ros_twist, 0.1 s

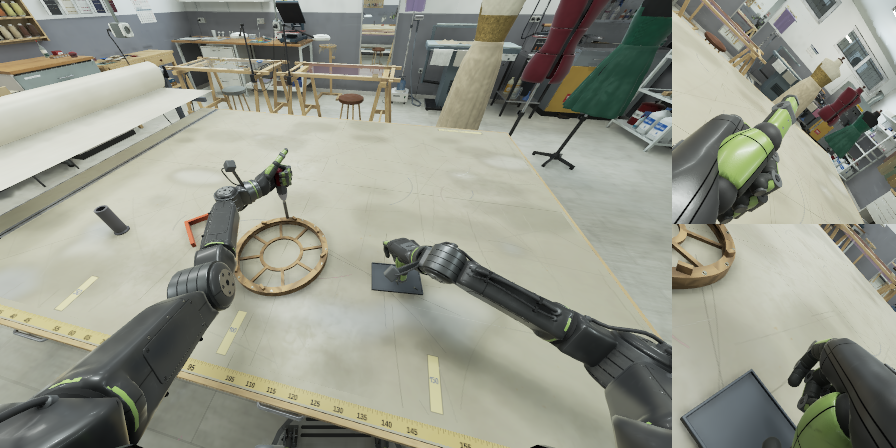R 481 -164 810, 11 4 -99, 95 29 12, 33, tips 16 13 112, 16 78 109, 6 43 74, -10 40 66, -21 39 60. L 719 116 974, 9 -100 -5, -100 -9 -5, 0, tips 65 -95 79, 23 -33 63, 5 -30 63, -11 -29 63, -28 -45 75. Base. Head 0 45. Camera 104 -1 1365, 70 0 -71, 0 -100 0

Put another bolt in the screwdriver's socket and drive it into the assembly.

right_twist: {linear: {x: -0.037, y: -0.023, z: 0.000}, angular: {x: 0.01, y: 0.03, z: -1.21}}
right_gripper: {position: 0.019}
right_thumb: {thumb_x: 0.002, thumb_y: 0.049, thumb_z: 0.000}
right_index: {index_x: 0.006, index_y: -0.046, index_z: -0.007}
right_middle: {middle_x: 0.000, middle_y: 0.000, middle_z: 0.000}
right_ring: {ring_x: 0.000, ring_y: 0.000, ring_z: 0.000}
right_little: {little_x: 0.000, little_y: 0.000, little_z: 0.000}
left_twist: {linear: {x: 0.000, y: 0.000, z: 0.000}, angular: {x: 0.00, y: 0.00, z: 0.00}}
left_gripper: {position: 0.000}
left_thumb: {thumb_x: 0.000, thumb_y: 0.000, thumb_z: 0.000}
left_index: {index_x: 0.000, index_y: 0.000, index_z: 0.000}
left_middle: {middle_x: 0.000, middle_y: 0.000, middle_z: 0.000}
left_ring: {ring_x: 0.000, ring_y: 0.000, ring_z: 0.000}
left_little: {little_x: 0.000, little_y: 0.000, little_z: 0.000}
cmd_vel: {linear: {x: 0.000, y: 0.000}, angular: {z: 0.00}}
head: {pan: 0.00, tilt: 0.00}
